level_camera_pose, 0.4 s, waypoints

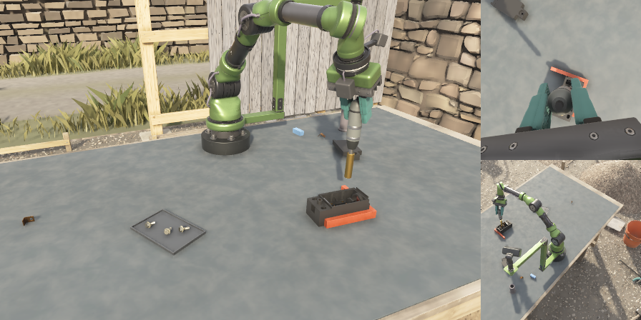R 255 249 762, 29 90 33, 75 0 -67, 31. Camera 493, 0 43 90, 100 1 0
R564562441529590533575500433031

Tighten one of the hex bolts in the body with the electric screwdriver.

R561569431529590533575500433000
